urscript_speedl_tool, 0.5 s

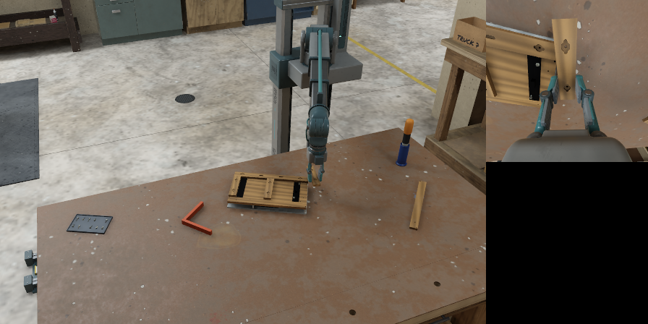R 269 1126 1531, 0 100 -1, 99 0 11, 28. Base. Camera 1209, -1 56 83, 100 2 0

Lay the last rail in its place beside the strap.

speedl(in_tool([-0.083, -0.080, 0.020, 0.01, 0.00, 0.38]), a=5)
rq_move(206)
set_base([0.000, 0.000, 0.000])
